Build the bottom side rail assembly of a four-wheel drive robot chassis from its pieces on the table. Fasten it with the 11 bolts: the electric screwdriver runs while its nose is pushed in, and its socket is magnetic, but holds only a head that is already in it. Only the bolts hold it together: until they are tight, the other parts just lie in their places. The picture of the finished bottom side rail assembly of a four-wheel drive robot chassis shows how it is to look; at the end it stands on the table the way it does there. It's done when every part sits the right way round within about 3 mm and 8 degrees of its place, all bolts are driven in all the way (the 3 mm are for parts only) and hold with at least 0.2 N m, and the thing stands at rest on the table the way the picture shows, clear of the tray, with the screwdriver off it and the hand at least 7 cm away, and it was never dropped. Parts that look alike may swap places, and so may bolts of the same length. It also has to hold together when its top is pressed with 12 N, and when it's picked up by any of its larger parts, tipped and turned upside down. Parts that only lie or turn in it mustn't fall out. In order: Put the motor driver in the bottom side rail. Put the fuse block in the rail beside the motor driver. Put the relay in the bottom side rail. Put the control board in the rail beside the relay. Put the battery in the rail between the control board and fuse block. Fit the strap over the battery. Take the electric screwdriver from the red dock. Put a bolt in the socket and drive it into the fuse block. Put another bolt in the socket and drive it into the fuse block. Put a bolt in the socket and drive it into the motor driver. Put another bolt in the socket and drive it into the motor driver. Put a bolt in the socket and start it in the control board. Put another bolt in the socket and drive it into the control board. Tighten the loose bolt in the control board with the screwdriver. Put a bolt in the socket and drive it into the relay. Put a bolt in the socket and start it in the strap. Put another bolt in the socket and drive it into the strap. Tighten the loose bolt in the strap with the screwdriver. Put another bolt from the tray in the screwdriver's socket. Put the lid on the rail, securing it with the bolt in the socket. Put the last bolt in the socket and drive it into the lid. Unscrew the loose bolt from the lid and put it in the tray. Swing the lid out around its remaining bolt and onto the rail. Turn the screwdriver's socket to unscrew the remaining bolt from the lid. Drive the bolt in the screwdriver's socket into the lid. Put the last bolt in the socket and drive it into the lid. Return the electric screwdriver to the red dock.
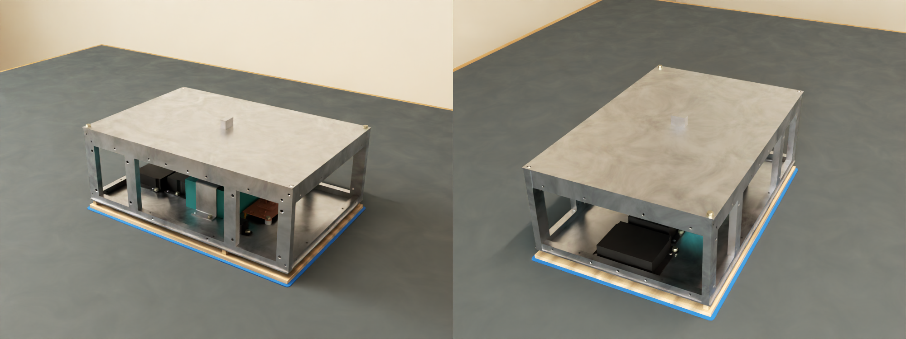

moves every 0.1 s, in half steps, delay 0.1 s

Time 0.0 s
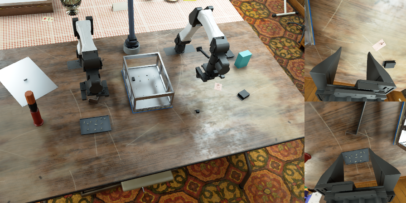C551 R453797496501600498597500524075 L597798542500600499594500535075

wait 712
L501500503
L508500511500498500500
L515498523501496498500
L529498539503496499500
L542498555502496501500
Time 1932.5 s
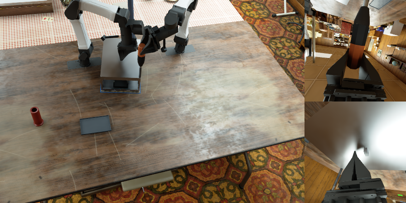C551 R484795556515594471517527595000 L509753526414530460542500409034

hold
hold
hold
hold
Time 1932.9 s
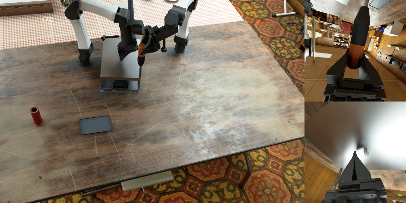C551 R484795556515594471517527595000 L509753526414530460542500409034

hold
hold
hold
hold
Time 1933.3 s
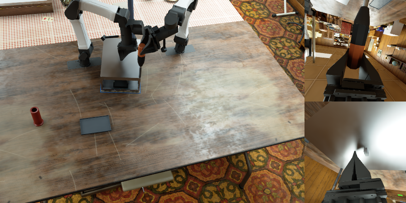C551 R484795556515594471517527595000 L509753526414530460542500409034

hold
hold
hold
hold
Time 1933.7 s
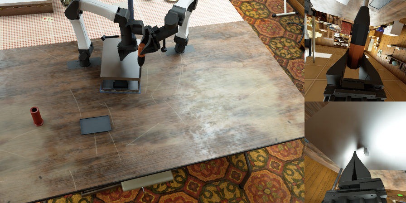C551 R484795556515594471517527595000 L509753526414530460542500409034

hold
hold
hold
hold
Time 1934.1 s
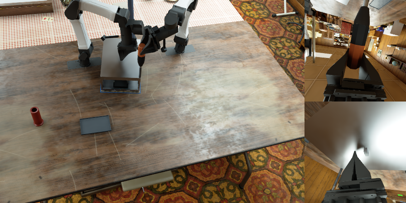C551 R484795556515594471517527595000 L509753526414530460542500409034

hold
hold
hold
hold
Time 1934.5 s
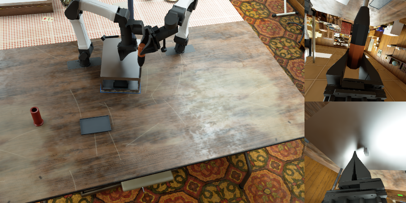C551 R484795556515594471517527595000 L509753526414530460542500409034

hold
hold
hold
hold
